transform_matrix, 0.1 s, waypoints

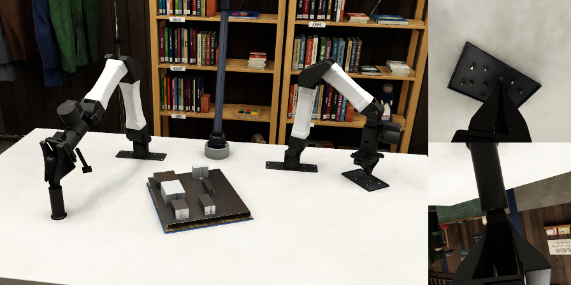R 544 -429 134, 87 -24 -44, 27 96 0, 33. L 117 582 28, 3 -1 -100, 59 81 1, 1. Camera 1689 208 791, -91 -12 -40, -14 99 2
right matrix: -0.420 0.266 0.868 0.544 0.116 0.964 -0.239 -0.429 -0.900 0.000 -0.435 0.134; gripper: 0.033
left matrix: -0.808 0.588 0.033 0.117 0.588 0.809 -0.008 0.582 -0.031 0.013 -0.999 0.028; gripper: 0.001

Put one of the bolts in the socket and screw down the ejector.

right matrix: -0.421 0.264 0.868 0.544 0.120 0.965 -0.235 -0.429 -0.899 0.005 -0.438 0.138; gripper: 0.023
left matrix: -0.815 0.579 0.026 0.117 0.579 0.815 -0.008 0.582 -0.026 0.009 -1.000 0.038; gripper: 0.000
